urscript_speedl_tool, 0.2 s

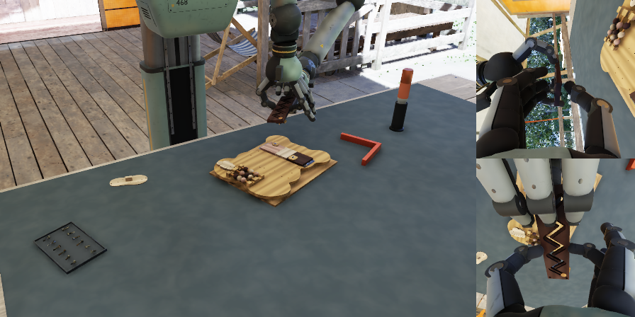R 115 447 1039, 2 100 0, 95 -2 -32, 35, tips 0 -27 129, 23 77 145, 0 25 131, -23 84 143. L 135 441 1098, -31 3 -95, 13 99 -1, 27, tips 0 24 145, 23 -22 147, 0 -21 147, -23 -22 146. Base. Camera 644, 0 50 87, 100 0 0

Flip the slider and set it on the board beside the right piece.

speedl(in_tool([0.000, 0.000, 0.000, 0.00, 0.00, 0.00]), a=5) # right
rq_move(215) # right
set_thumb([0.000, 0.000, 0.000]) # right
set_index([0.000, 0.000, 0.000]) # right
set_middle([0.000, 0.000, 0.000]) # right
set_ring([0.000, 0.000, 0.000]) # right
speedl(in_tool([0.001, 0.002, 0.014, 0.00, 0.01, 0.01]), a=5) # left
rq_move(199) # left
set_thumb([0.000, 0.000, 0.000]) # left
set_index([0.000, 0.000, 0.000]) # left
set_middle([0.000, 0.000, 0.000]) # left
set_ring([0.000, 0.000, 0.000]) # left
set_base([0.000, 0.000, 0.00])
